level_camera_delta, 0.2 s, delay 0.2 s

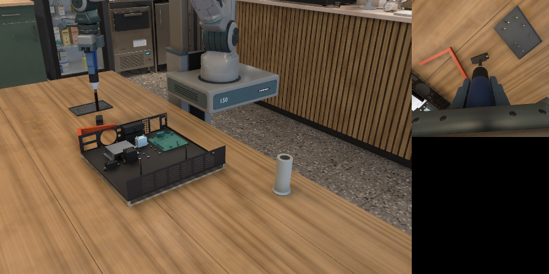R -388 344 1257, -1 100 -1, 0 1 100, 33. Base. Camera 1304, 0 43 90, 100 0 0

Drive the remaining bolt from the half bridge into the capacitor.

R501503501500500500490 B500500500
